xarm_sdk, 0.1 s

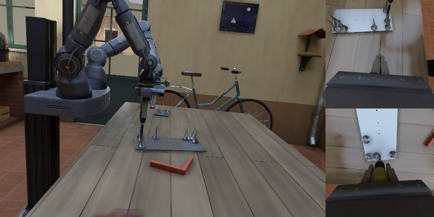R 398 -227 140, -2 0 -100, 17 -99 0, 35. L 422 17 123, 0 -60 -80, -100 -1 1, 2. Base. Camera 482 -1251 415, 0 97 -23, 100 2 9
right.set_servo_cartesian([397.6, -226.6, 140.0, -179.9, 0.9, 9.5])
right.set_gripper_position(267)
left.set_servo_cartesian([421.9, 17.2, 122.7, 179.6, -36.9, -89.4])
left.set_gripper_position(13)
base.move(0.0, 0.0, 0.0)

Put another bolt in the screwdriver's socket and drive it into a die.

right.set_servo_cartesian([397.4, -226.7, 134.9, -179.9, 0.5, 9.5])
right.set_gripper_position(3)
left.set_servo_cartesian([422.1, 17.2, 122.5, 179.6, -37.0, -89.4])
left.set_gripper_position(0)
